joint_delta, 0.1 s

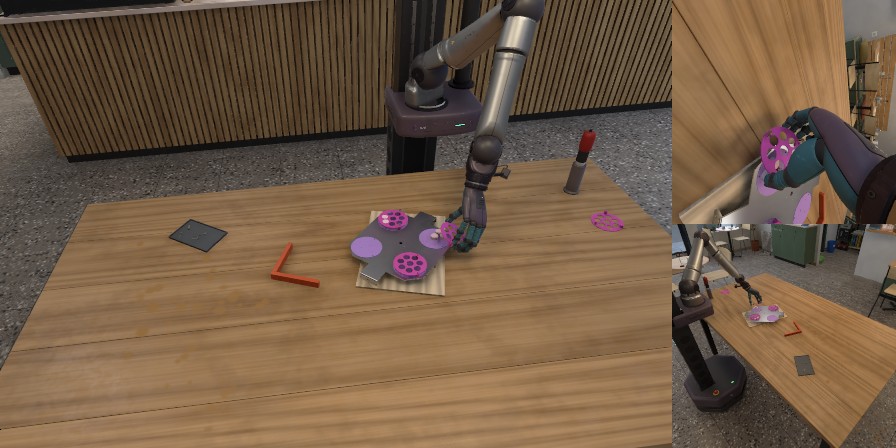R joints -36 51 -34 111 32 3 -38, 517 -16 51, -16 -50 -85, 94 18 -29, 80, tips 15 0 125, 21 94 125, 4 96 125, -13 91 121, -27 89 109. Torso joints 679. Base. Camera 1454 -401 877, -78 5 -62, 10 99 -4

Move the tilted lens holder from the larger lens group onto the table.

R485485505510496494497485t500507500i500497501m500497500r500499500l499503499 B500500500
